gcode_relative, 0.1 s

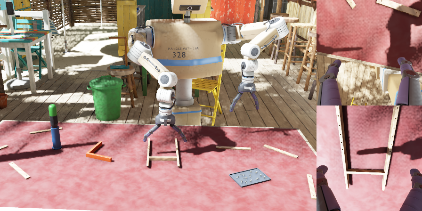R 481 -228 70, 0 0 -100, 22 98 0, 126, tips 0 -95 132, 0 96 133. L 345 235 149, 0 0 -100, 0 -100 0, 126, tips 0 75 146, 0 -74 147. Base. Camera 1865 -567 828, -91 20 -37, 21 98 0

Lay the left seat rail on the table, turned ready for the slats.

T1 G91 G1 X-0.3 Y-1.8 Z-7.5
